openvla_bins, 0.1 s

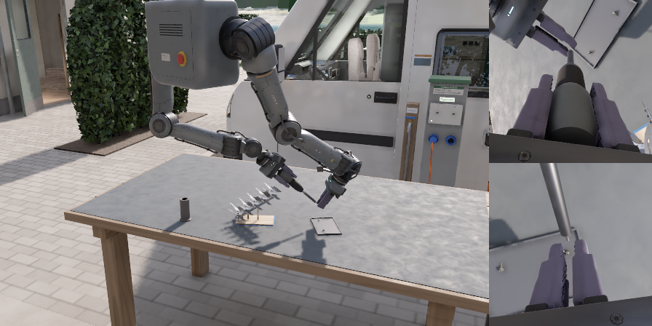R 313 166 1858, -47 78 42, 3 -46 89, 11. L 179 68 1811, 73 61 30, -62 78 -9, 37. Base. Camera 820, -1 -95 -31

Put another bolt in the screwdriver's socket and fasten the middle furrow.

130 130 128 131 123 125 31 125 124 126 128 128 131 0 128 128 128
